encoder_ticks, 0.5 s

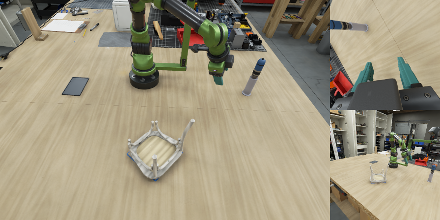R joints 5 24 57 95 -12 80 -43, 251 338 237, -33 38 -86, 83 -33 -46, 56. Camera 835 110 656, -68 1 -73, -2 100 3
2108,2323,2691,3125,1914,2955,1556,56

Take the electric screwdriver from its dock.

1901,2368,2703,3043,1800,2922,1564,56
